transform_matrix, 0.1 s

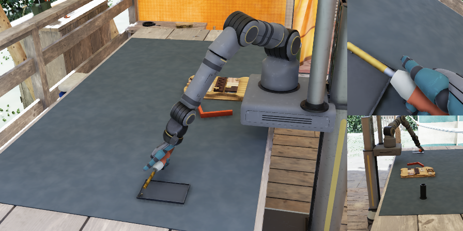R 394 383 12, -24 25 -94, 95 -12 -28, 0, tips 58 79 65, 17 26 67, 4 21 56. Base. Camera 33 1505 831, 24 -85 -46, -97 -26 -4
matrix: 0.183 0.953 -0.241 0.394 0.960 -0.121 0.251 0.383 0.210 -0.278 -0.937 0.012; gripper: 0.000; thumb: 0.058 0.079 0.065; index: 0.017 0.026 0.067; middle: 0.004 0.021 0.056
base: 0.000 0.000 0.000

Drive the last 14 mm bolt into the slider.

matrix: 0.366 0.889 -0.276 0.374 0.911 -0.283 0.299 0.388 0.187 -0.361 -0.913 0.017; thumb: 0.054 0.080 0.068; index: 0.018 0.025 0.060; middle: 0.005 0.025 0.051
